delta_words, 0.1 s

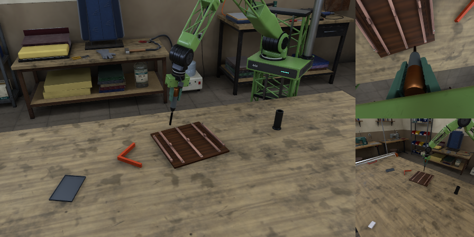R -23 680 1360, -15 99 3, -90 -13 -41, 30. Base. Camera 874, 0 50 87, 100 1 0

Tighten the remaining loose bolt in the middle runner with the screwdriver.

R right 6 up 4 away 19 tipnear 2 tipright 7 close 10 B500500500
